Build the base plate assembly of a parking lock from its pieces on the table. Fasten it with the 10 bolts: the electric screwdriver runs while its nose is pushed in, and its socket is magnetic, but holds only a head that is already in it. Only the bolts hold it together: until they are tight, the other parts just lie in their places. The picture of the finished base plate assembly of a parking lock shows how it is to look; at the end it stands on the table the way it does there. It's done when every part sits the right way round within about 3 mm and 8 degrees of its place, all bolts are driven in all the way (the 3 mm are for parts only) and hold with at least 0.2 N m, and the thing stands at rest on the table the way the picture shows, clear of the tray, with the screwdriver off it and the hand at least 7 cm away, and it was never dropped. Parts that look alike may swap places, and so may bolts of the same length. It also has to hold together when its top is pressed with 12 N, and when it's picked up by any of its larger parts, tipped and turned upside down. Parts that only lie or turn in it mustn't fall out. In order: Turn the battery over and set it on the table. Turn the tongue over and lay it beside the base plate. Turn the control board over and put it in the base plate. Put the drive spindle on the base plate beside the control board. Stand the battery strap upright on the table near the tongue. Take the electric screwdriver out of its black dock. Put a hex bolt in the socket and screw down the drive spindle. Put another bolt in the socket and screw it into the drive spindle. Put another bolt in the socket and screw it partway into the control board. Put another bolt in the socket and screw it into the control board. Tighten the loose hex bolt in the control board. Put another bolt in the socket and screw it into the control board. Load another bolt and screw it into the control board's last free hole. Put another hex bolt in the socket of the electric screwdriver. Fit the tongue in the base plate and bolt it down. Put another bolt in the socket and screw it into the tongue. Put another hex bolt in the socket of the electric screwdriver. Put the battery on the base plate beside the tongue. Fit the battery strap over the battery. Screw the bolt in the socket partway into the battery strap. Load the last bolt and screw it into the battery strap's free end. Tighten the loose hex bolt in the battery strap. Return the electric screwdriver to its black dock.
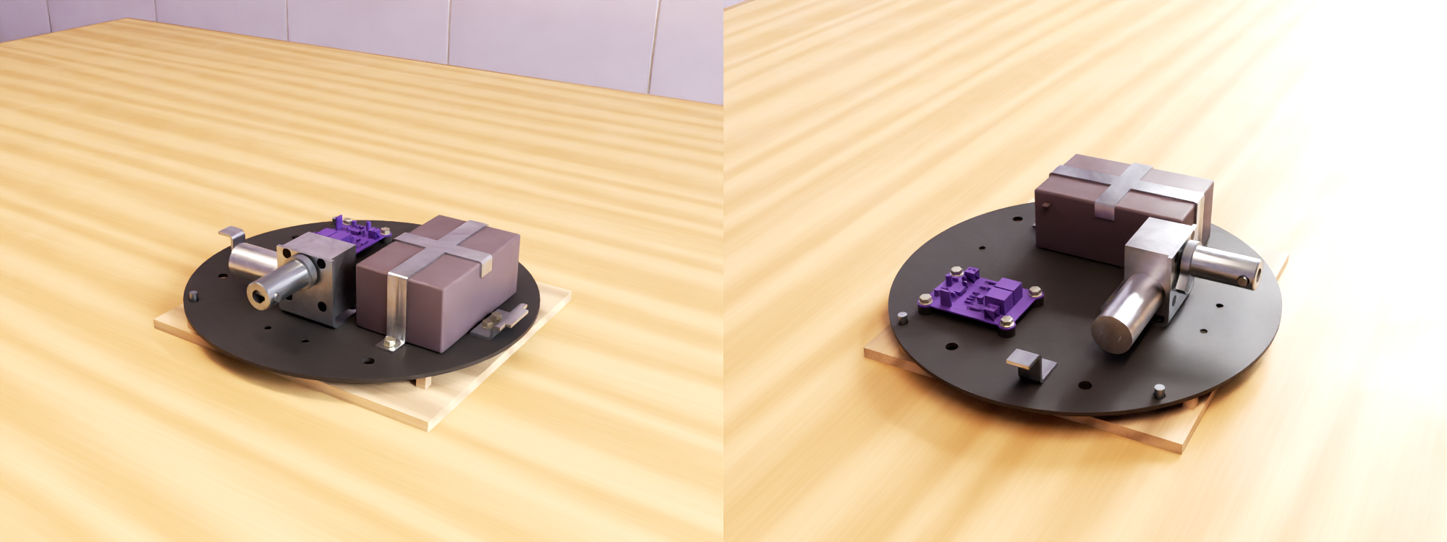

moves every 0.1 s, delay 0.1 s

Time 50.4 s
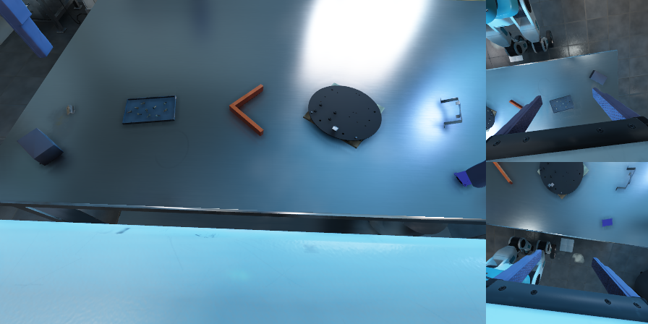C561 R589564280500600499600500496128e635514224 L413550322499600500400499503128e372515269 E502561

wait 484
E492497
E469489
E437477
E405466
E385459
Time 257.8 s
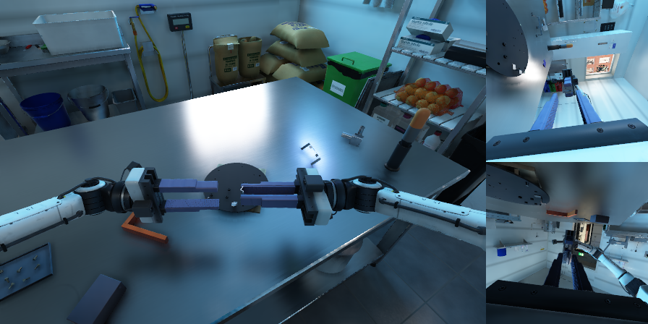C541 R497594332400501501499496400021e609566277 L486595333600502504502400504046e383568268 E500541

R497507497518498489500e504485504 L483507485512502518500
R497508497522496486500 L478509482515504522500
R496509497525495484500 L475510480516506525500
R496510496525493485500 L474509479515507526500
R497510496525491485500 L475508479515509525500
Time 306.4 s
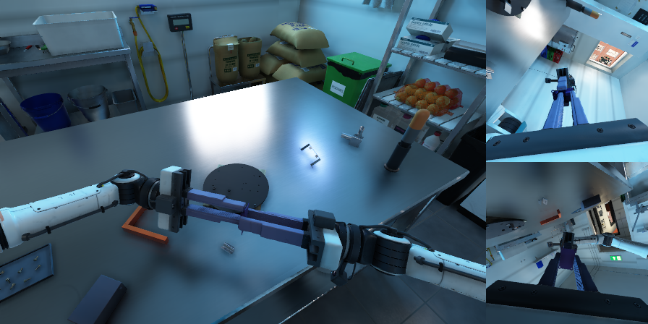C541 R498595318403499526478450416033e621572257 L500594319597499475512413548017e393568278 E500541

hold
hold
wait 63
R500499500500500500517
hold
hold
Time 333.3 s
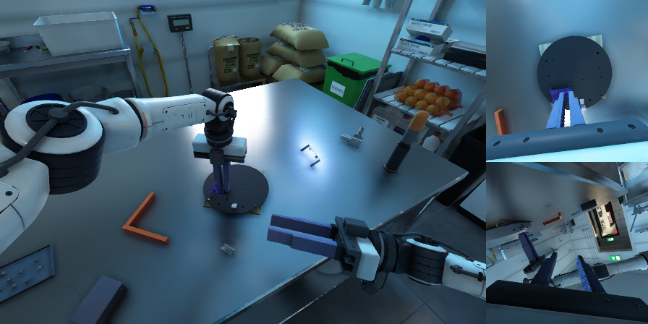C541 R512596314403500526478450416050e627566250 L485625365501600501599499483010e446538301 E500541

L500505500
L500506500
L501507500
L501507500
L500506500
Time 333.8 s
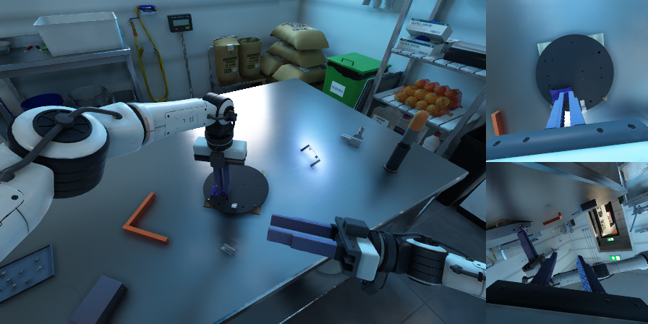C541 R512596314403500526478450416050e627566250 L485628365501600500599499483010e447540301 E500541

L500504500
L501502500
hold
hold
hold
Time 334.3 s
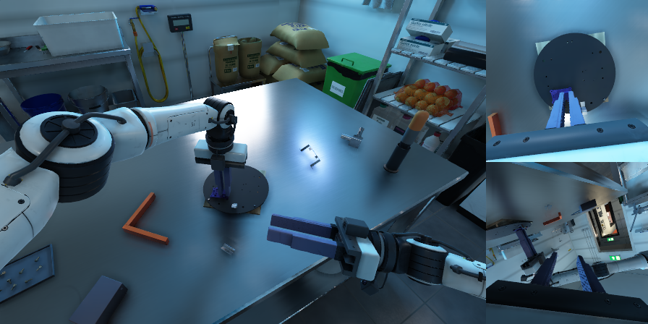C541 R512596314403500526478450416050e627566250 L485630365501600501599499483010e448542301 E500541

hold
hold
hold
hold
hold
hold
hold
hold
hold
hold
hold
hold
hold
hold
hold
hold
hold
hold
hold
hold
hold
hold
hold
hold
hold
hold
hold
hold
hold
hold
hold
hold
hold
hold
hold
hold
hold
hold
hold
hold
hold
hold
hold
hold
hold
hold
hold
hold
hold
hold
hold
hold
hold
hold
hold
hold
hold
hold
hold
hold
hold
hold
hold
hold
hold
hold
hold
hold
hold
hold
hold
hold
L500500501
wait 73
L500500500500500501515
L500500500500500501508
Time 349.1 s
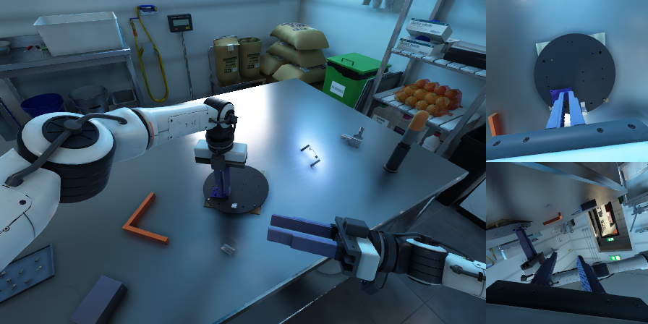C541 R512596314403500526478450416050e627566250 L485630365501600501599499483010e448542301 E500541

L500501500500500500500
hold
L500500500
hold
hold
L500498500
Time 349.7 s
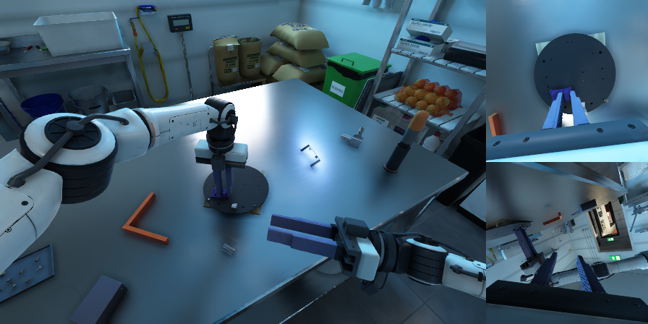C541 R512596314403500526478450416050e627566250 L485630365500600501599500483018e449542301 E500541

L500496500
L500495500
L500495500
hold
hold
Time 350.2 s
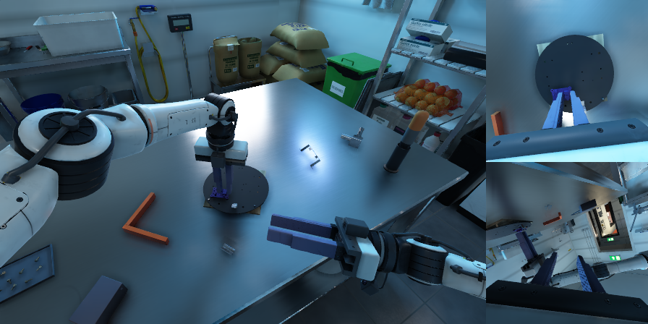C541 R512596314403500526478450416050e627566250 L485628365501600501599500483018e448541301 E500541

L500500500
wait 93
L500498500
L500495500
L497492498500501500500
L494489493500502500500
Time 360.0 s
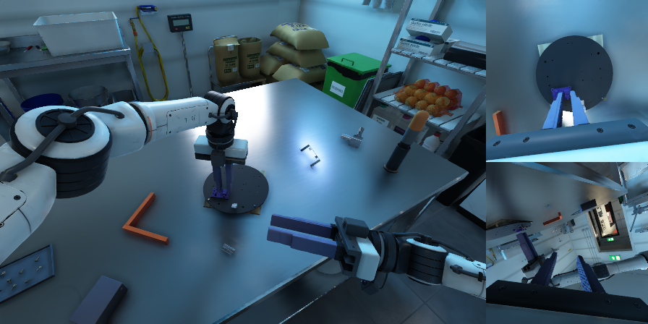C541 R512596314403500526478450416050e627566250 L484626364500600501598500483018e447539301 E500541

L488487486500505500500
L482487478500508500500
L478489471500511500500
L477492466499513500500
L475494463499514499500
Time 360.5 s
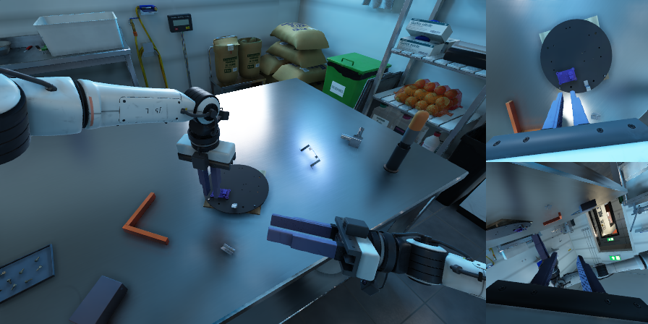C541 R512596314403500526478450416050e627566250 L476620353500600502595500469018e430528301 E500541

L473495462499514499500
L472494462499514500500
L472493463499515501500e465485482
L472492463499515501500
L473492462498514500500
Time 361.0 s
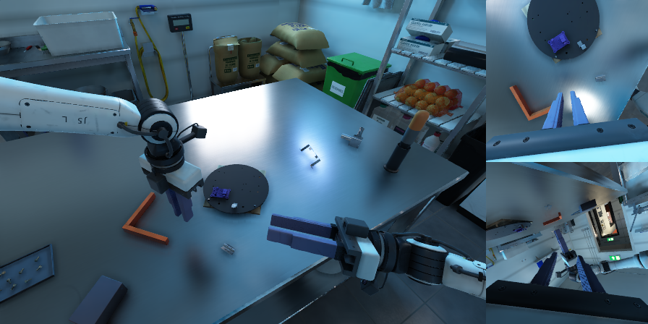C541 R512596314403500526478450416050e627566250 L462616332501600502583500444018e407518292 E500541

L474493463498514500500
L473494463499514501500
L473494463499514501500
L473493464499514500500e465508469
L474493467499513500500
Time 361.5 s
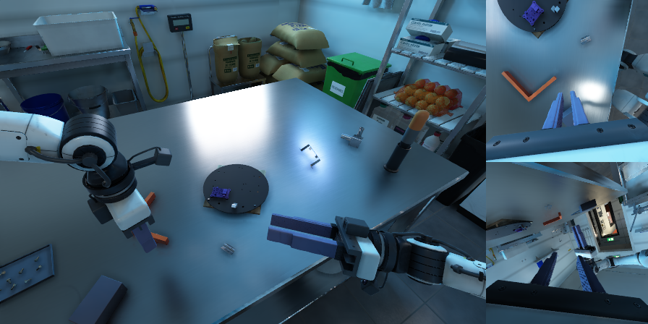C541 R512596314403500526478450416050e627566250 L447612311501600501564500424018e387515278 E500541

L478495470499511501500
L484496476499509501500e481510478
L489497484499506500500
L494499492499503500500
L498500497
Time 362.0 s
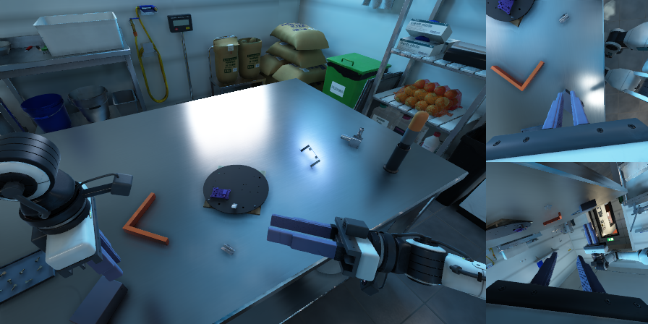C541 R512596314403500526478450416050e627566250 L438610298502600500551499414018e374521263 E500541

hold
hold
hold
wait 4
R501500500 L501500501 B500500496
R504500499500501500500 L503500503500501500500 B500500489
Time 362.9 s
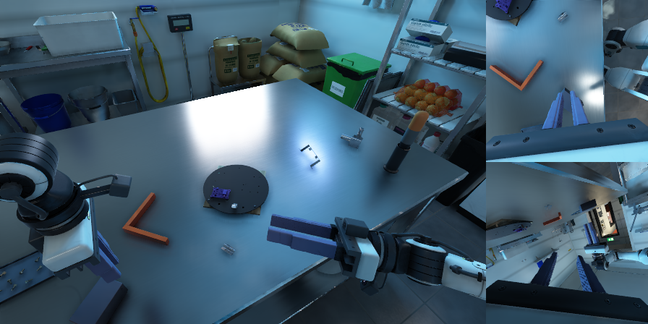C541 R512596314403500526478450416050e627566249 L438610298501600500550499414018e374521263 E500541

R508500499500502500500 L507500505500502500500 B500500480
R511500498500503500500 L510500506500503500500 B500500471
R513500498500504500500 L511500507500504500500 B500500462
R513500498500504501500 L512500508500504500500 B500500455
R513500498500503501500 L511500507500504500500 B500500448
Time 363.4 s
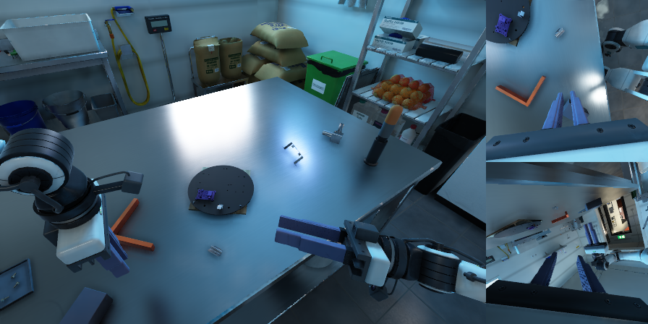C541 R516596313405500530474450417050e629564245 L442610300501600500546499411018e377520267 E500541

R511500497500503500500 L510500506501503500500 B500500442
R510500498500503500500 L510500505501503500500 B500500436
R509500498500503500500 L509500505500503500500 B500500431
R509500498500503500500 L507500505500502500500 B500500427
R507500498 L506499504500502500500 B500500425
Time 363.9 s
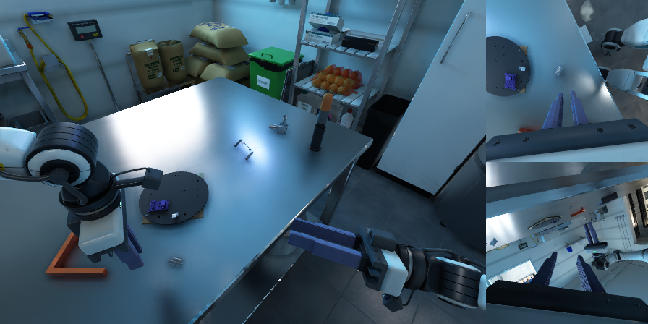C541 R523596312407500536469450419050e632561240 L447610304501600500540499409018e381519273 E500541

R505499498500501501500 L505499502 B500500423
R504500499 L504500502500501500500 B500500421
R503500499501501500500 L503500502 B500500420
B500500422
R499500500 L500500499 B500500424
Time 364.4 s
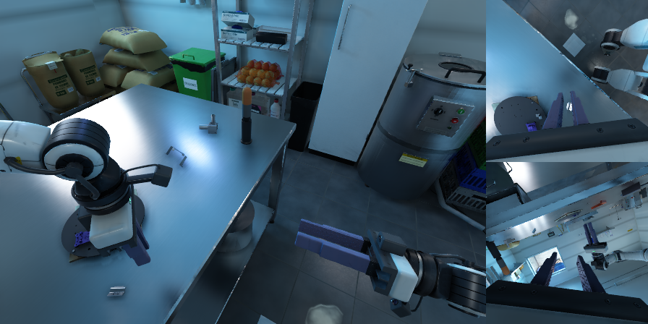C541 R526596311408500539467450420050e634559234 L450610305501600499538499408018e386519279 E500541

R497500500 L498500499 B500500426
R497500501500499500500 L497500498 B500500430
R495500501 L496500497501499500500 B500500435
R493500501500498500500 L494500497501498500500 B500500440
R492499502 L493500497500497500500 B500500446
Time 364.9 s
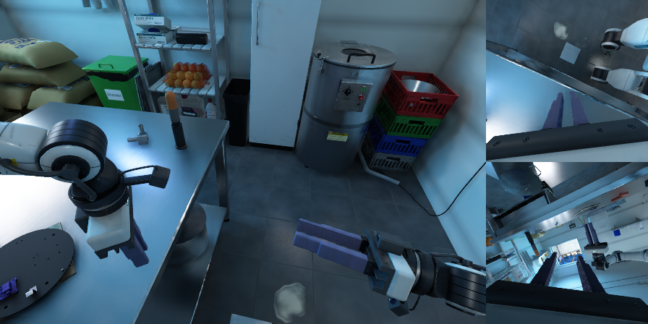C541 R524596312407499537468450419050e633561236 L449610304501600500539500408018e383519276 E500541

R492500503500498500500 L492500496500497500500 B500500453
R490500502499497500500 L491500495500497500500 B500500460
R489500502500496500500 L490500494500497500500 B500500468
R489500502500496500500 L489500493500497500500 B500500477
R487500502500497500500 L489500493500497500500 B500500486
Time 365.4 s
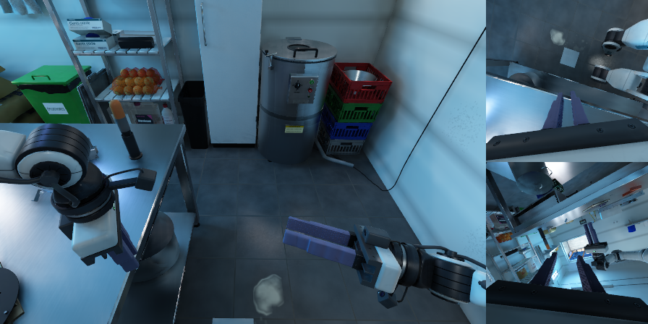C541 R518596313405499532473450418050e630564243 L444610302501600500544500410018e378520269 E500541

R487500503500497500500 L488500493500496500500 B500500494
R488500502500496500500 L489501492500496500500 B505500499
R490500501500497500500 L492501494500497500500 B514500500
R494501502 L495501498 B525500499
B535500499
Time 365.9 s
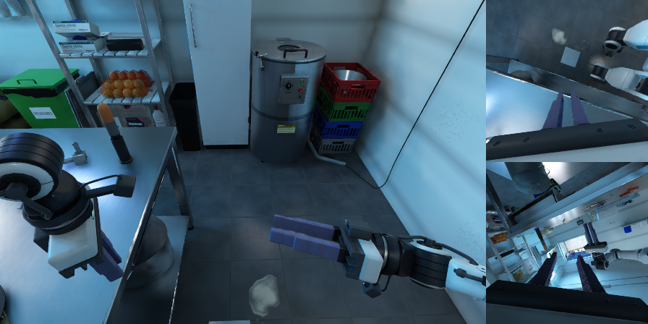C541 R513596314404499526478450416050e628566249 L439610298501600501550500413018e374522264 E500541

B544500499
R500501501500499500500 L500500500 B551500499
B557500499
B561500499
B564500499
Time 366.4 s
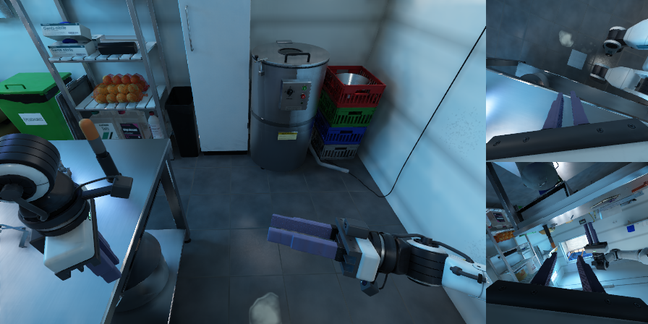C541 R512596314403499526478450416050e627567249 L438610298501600500550500413018e373522263 E500541

B565500499
B564500499
B561500499
L500500500 B556500499
B550500499
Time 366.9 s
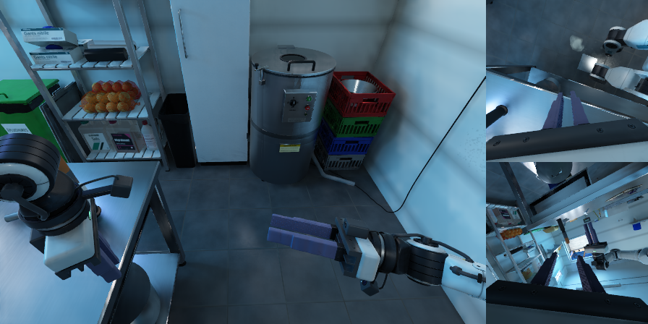C541 R512596314403499526478450416050e627567249 L438610298501600500550500413018e373522262 E500541

B543500499
B534500500
R499499499 L499499499 B525500500
R499499499 B515500500
hold
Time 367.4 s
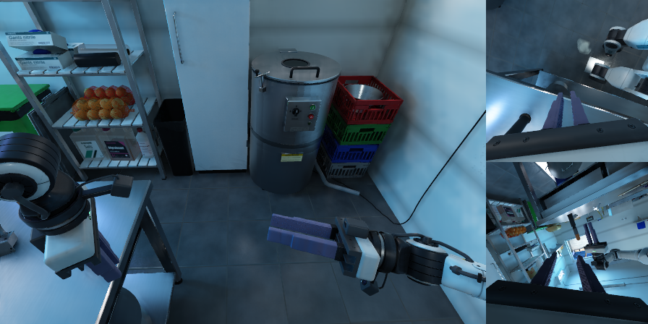C541 R512596314403499526478450416050e627567249 L438610298501600500550500413018e373522262 E500541

L500500498500499500500 B499500504
R497499499500499500500 L498500497 B499500510
R493500501500498500500 L494500496500498500500 B500500517
R490501502500498500500 L492500495500497500500 B501500524
R489500501500497500500 L491500493500497500500 B501500530
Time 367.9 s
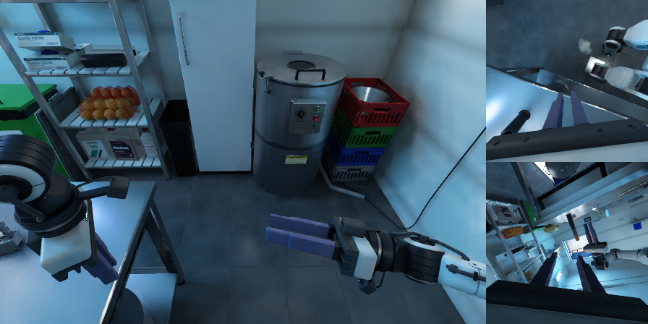C541 R510596314403499524480450416050e626567250 L437610297501600500552500414018e372523261 E500541

R490500501500497500500 L492500493500497500500 B500500536
R491500501500498500500 L492500494500497500500 B500500542
R491500500500498499500e497499510 L492500494500498500500 B500500547
R491500500500497499500 L493500494500498500500 B500500552
R491500500500497500500 L494500494500497500500 B500500557
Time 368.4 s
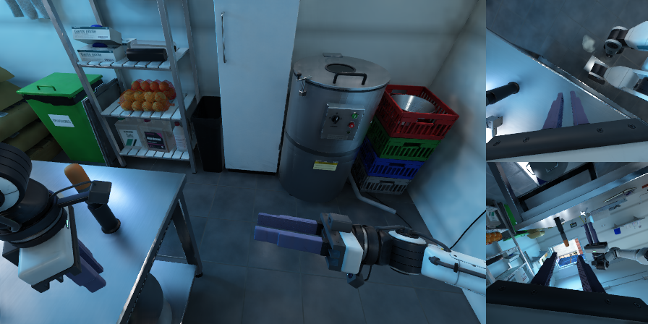C541 R505596315402499519484450415050e624568256 L432610293501600500556500417018e368525254 E500541

R492500500500498500500 L494500495 B500500562
R493500500500498500500 L494500495500498500500 B500500566
R493500500500498500500 L495500495500498500500 B500500570
R494500500 L495500496500498500500 B500500573
R495499500500499500500 L495500496 B500500575
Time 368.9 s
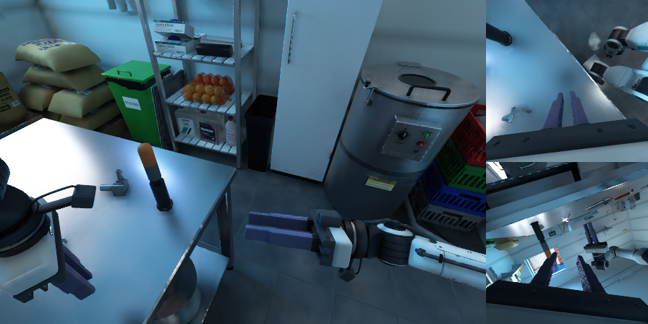C541 R500596315401499514488450414050e621569260 L429609290502600501560500420018e366527248 E500541

R495499500500498500500 L496500496500499501500 B500500578
R496500500 L497500497 B500500580
R496501500 L498500498500499500500 B500500581
L498500498 B500500581
R498500500500499500500 B500500582
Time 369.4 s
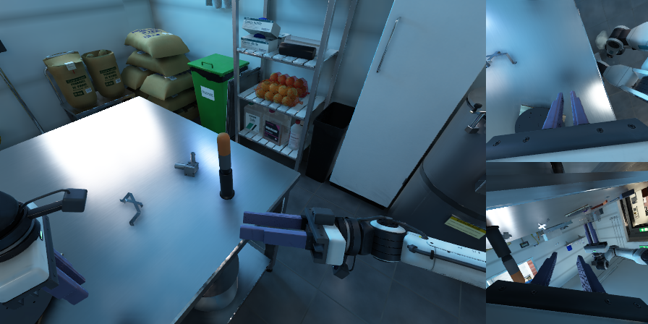C541 R498596315401499512490450414050e619570262 L427609288501600501561500421018e365529245 E500541

B500500582
B500500581
R501500500 B500500579
R502500500500501499500 L501500500 B500500578
R503500500 L502500501 B500500576
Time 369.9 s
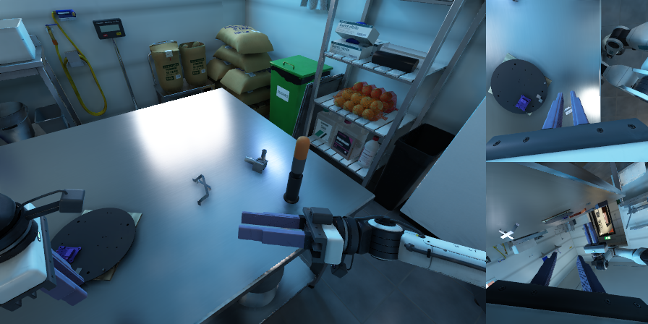C541 R497596315401499511491450414050e619570262 L426609288501600501562500421018e365529244 E500541

R503500500500501500500 L502500502 B500500572
R504500500 L503500503499501500500 B500500569
R505500500500502500500 L504500504499502500500 B500500566
R506500500 L504500504500502500500 B500500562
R506500500500502500500 L505500504 B500500557
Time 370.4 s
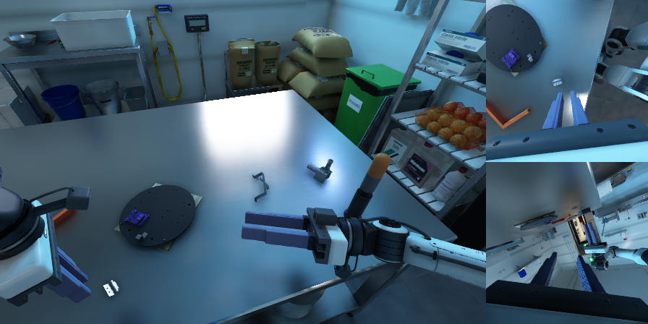C541 R499596315401500514488450414050e620569260 L428610289501600500560499420018e365528247 E500541

R507499500500502500500 L505500505500502501500 B500500551
R508500500500502500500 L506500505500502501500 B500500546
R508500499500502500500 L507500505500502500500 B500500541
R508500499500502500500 L506500505500503500500e505493509 B500500536
R509500500500503500500 L506500506500503500500 B500500530
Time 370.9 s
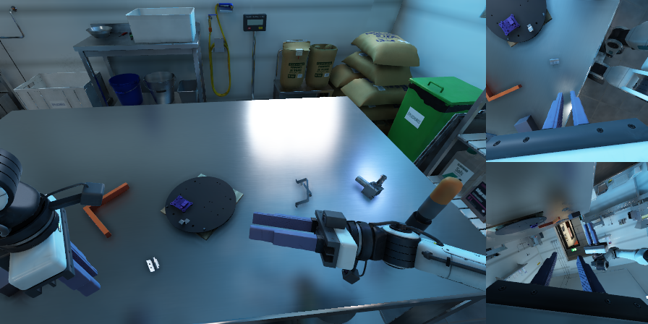C541 R503596315401500517485450415050e623569257 L431610292501600500558500418018e368526253 E500541

R509500500500503500500 L507499507500502500500 B500500523
R509500499500503500500 L508500506500502500500 B500500516
R511500499500503500500 L509500506500503500500 B500500510
R511500499500502501500 L509500507500503500500
R509500499500502501500e504494494 L507500506500503500500
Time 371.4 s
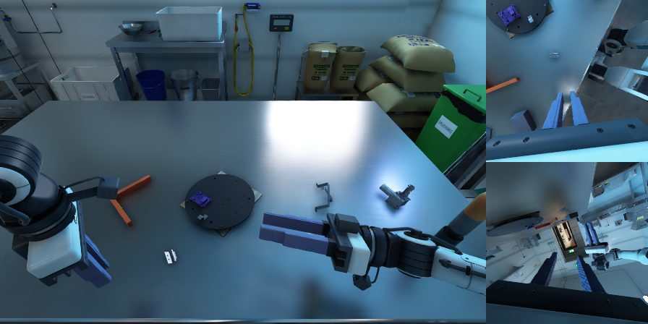C541 R509595314403500523480450416050e626567252 L435609295501600500553500415018e371522259 E500541

R507500499500502500500 L505500504
L503500503
R501501500
hold
hold
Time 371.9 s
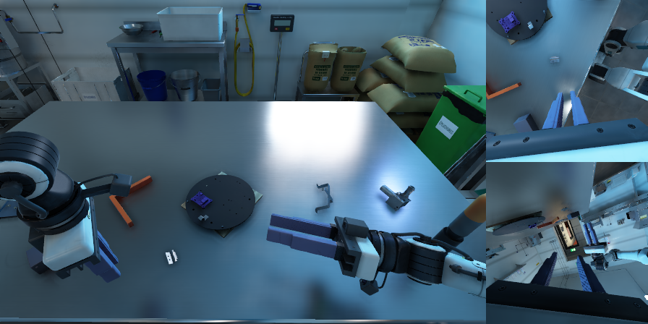C541 R512596314403499525478450416050e627566250 L438610298501600500551500414018e373522262 E500541

R500500500500501500500 L501500500500501500500
hold
L500500500
L500500500
hold
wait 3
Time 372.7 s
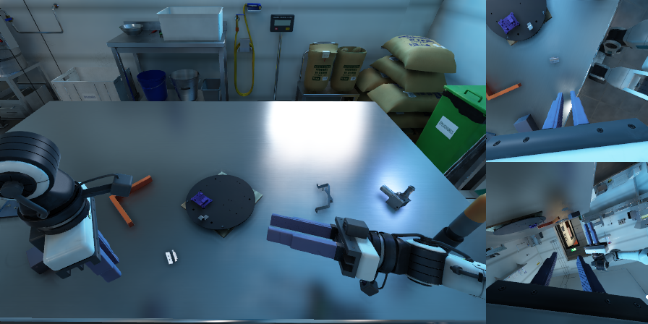C541 R512596314403499526478450416050e627566250 L438610298501600500550500414018e373522263 E500541

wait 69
R501501499500500498500
R504502499500500495500 L499502500
R508503497499500491500 L499502499
R514506495498499484500
R520508493498499479500
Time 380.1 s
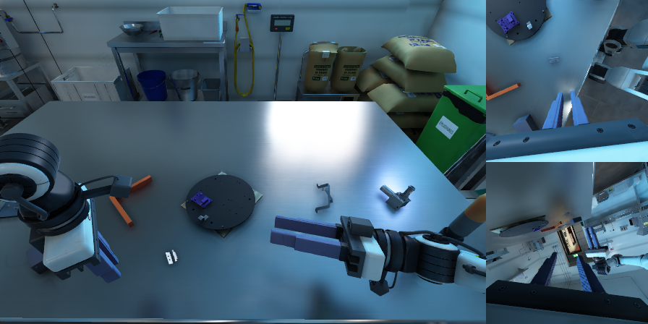C541 R514597313404510526473452417050e629562249 L438610297501600500550499414018e373522262 E500541

R523508493497499478500
R524508493497498477500
R525509492497498476500e505474492
R525509491497498476500
R527509491496498475500
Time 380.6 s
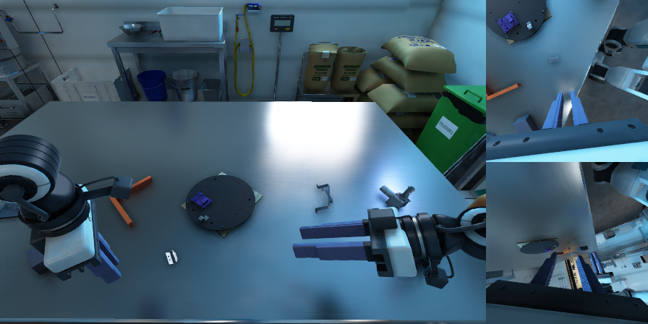C541 R527603308417551522456464417050e634544245 L438611297501600500550500414018e373522263 E500541

R531510491495497472500
R533510490495496471500
R534508489495496471500
R534507488495496471500
R534506488494496471500e491488527
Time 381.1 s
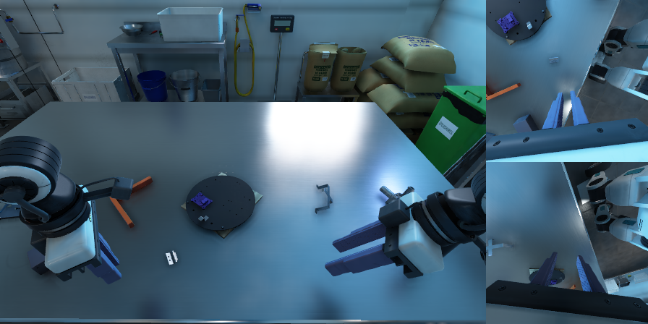C541 R545608303453588512447484416050e634538247 L438611297501600500550500414018e373522263 E500541

R532505489494496472500 Le499503498
R528504491494496475500e487489530
R522503492494496481500
R515501495496497487500
R508502497498498493500
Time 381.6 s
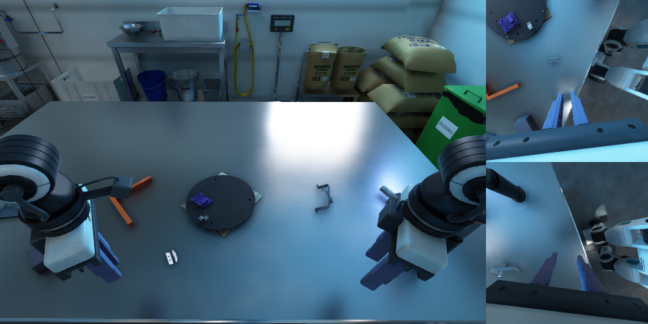C541 R560610298495600501449499414050e629532260 L438611297501600500550500414018e373522263 E500541

R503501499499499497500
hold
hold
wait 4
B500500501
R498500501 L498500499 B500500508
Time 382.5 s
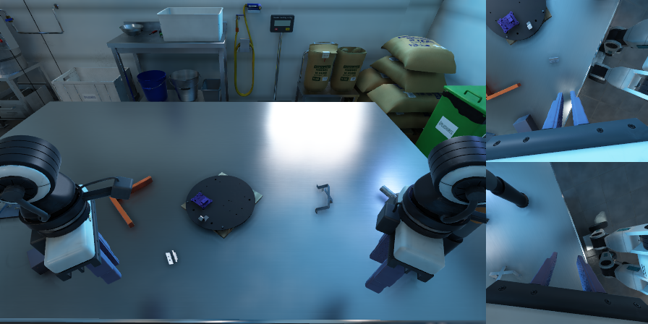C541 R561610297499600500450500413050e627532262 L438611297501600500550500414018e373522263 E500541

R494500504500498500500 L494500496500498500500 B500500520
R488499508500496500500 L489500492500496499500 B500500533
R485499510500495500500 L486500489500495499500 B500500544
R484500510500495500500 L485500488500495500500 B500500554
R485500509500496500500 L486500489500495501500 B500500563
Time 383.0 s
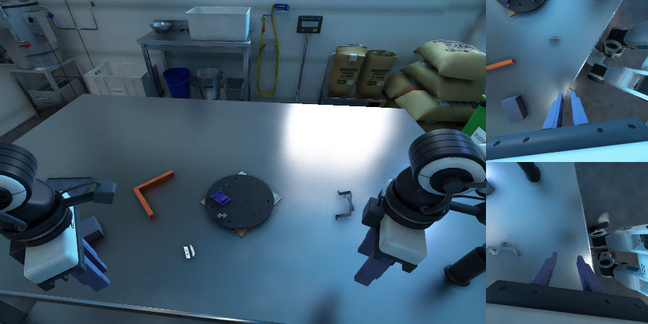C541 R556610301499600500456500410050e625531265 L433611293502600500555499417018e370525259 E500541

R487500508500496500500 L489501490500496500500 B500500569
R490500506500497500500e492496510 L491501492500497500500 B500500572
R493500504501498500500 L494500494500498501500 B500500573
R496500502 L497499497 B500500572
R500500500 B500500568
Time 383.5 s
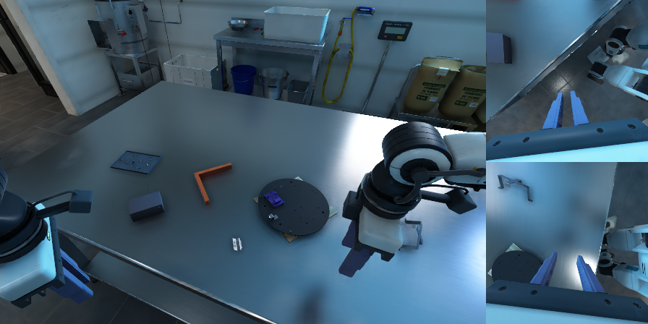C541 R550610304499600500461500408050e620530271 L428611289501600500560500420018e367528251 E500541

R503500498 L502500502500501500500 B500500562
R506500496500502500500 L506500505500502500500 B500500554
R510500495500503500500 L508500507500503500500 B500500543
R513500493500504501500 L511500510500503500500 B500500532
R515500491500505501500 L513500511500504500500 B500500520
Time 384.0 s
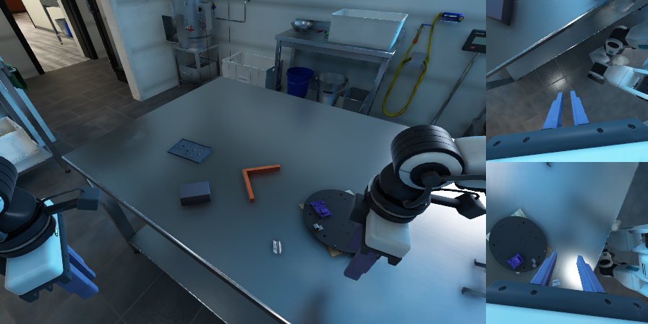C541 R553610302499600500458500409050e621530271 L430611292501600500558500418018e367527252 E500541

R516500490500505500500 L515500512500505500500
R515500490500505499500 L515500512500505500500
R512500492500504500500 L512500509500504500500
R507500495 L506500504500503500500
L502500502
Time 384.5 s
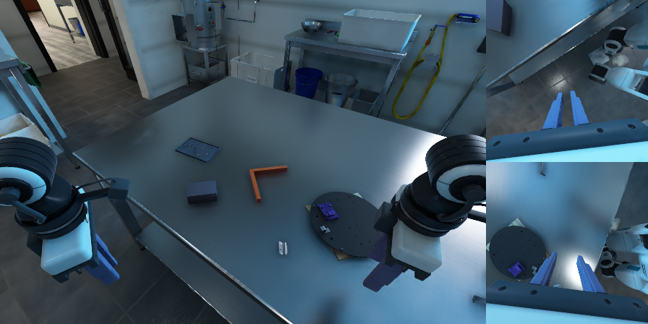C541 R561610298499600500450500413050e627531263 L437611297501600500551500414018e372523261 E500541

hold
R500500500
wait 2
R500500500500501500500
R500500500500500500500
hold
